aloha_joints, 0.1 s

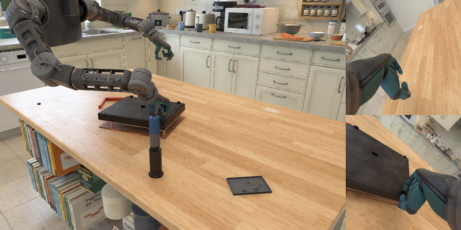R joints 44 32 -29 56 79 -75 -70, 634 -303 70, 2 3 -100, 37 93 4, 4, tips 18 33 107, 18 60 107, 6 45 65, -10 42 57. L joints 24 76 -37 128 41 -69 62, 473 332 176, 0 0 -100, -98 -18 0, 16, tips 18 -25 106, 17 -68 107, 6 -43 74, -10 -40 66. Torso joints 353. Base. Camera 950 -1284 521, -24 89 -38, 97 25 -1
[0.424, 1.331, -0.647, 2.241, 0.707, -1.203, 1.089, 0.16, 0.018, -0.025, 0.106, 0.017, -0.068, 0.107, 0.006, -0.043, 0.074, -0.010, -0.040, 0.066, 0.763, 0.564, -0.510, 0.985, 1.378, -1.313, -1.229, 0.04, 0.018, 0.033, 0.107, 0.018, 0.060, 0.107, 0.006, 0.045, 0.065, -0.010, 0.042, 0.057, 0.353, 0.000, 0.000, 0.000]

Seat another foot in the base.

[0.424, 1.332, -0.647, 2.241, 0.707, -1.203, 1.089, 0.16, 0.018, -0.026, 0.106, 0.017, -0.067, 0.107, 0.006, -0.043, 0.074, -0.010, -0.040, 0.066, 0.764, 0.564, -0.511, 0.985, 1.378, -1.313, -1.229, 0.00, 0.017, 0.037, 0.105, 0.019, 0.057, 0.106, 0.007, 0.045, 0.065, -0.010, 0.041, 0.058, 0.353, 0.000, 0.000, 0.000]
